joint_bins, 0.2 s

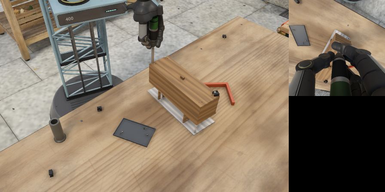R joints 10 14 33 127 -9 33 -100, 541 196 1031, 11 10 -99, -64 77 1, 19, tips 0 -17 176, 30 -5 174, 0 26 178, -30 -1 177. Torso joints 505. Base. Camera 1377 -184 1638, -65 28 -71, 39 92 0

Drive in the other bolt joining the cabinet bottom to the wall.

128 129 128 128 127 127 128 8 128 128 128 128 128 128 128 128 128 128 128 128 128 128 128 128
